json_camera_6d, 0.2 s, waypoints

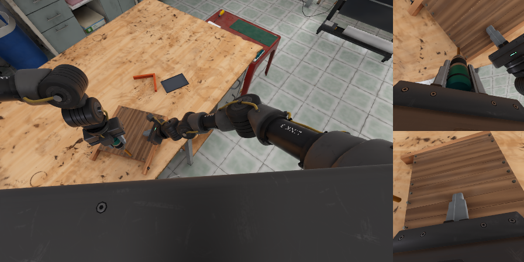R -246 13 825, -75 10 65, 26 -87 43, 0. L -298 44 634, 0 45 89, 92 -36 18, 35. Base. Camera 795, 0 -44 -90
{"right": {"position": [-0.246, 0.013, 0.825], "rotation": [-0.605, -0.487, -0.630, 0.255, -0.868, 0.426], "gripper": 0.000}, "left": {"position": [-0.298, 0.044, 0.634], "rotation": [-0.403, -0.816, 0.414, 0.915, -0.361, 0.179], "gripper": 0.035}, "base": [0.000, 0.000, 0.000]}

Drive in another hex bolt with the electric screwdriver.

{"right": {"position": [-0.244, 0.016, 0.832], "rotation": [-0.619, -0.485, -0.617, 0.255, -0.868, 0.426], "gripper": 0.000}, "left": {"position": [-0.299, 0.045, 0.639], "rotation": [-0.403, -0.817, 0.413, 0.915, -0.362, 0.178], "gripper": 0.020}, "base": [0.000, 0.000, 0.000]}
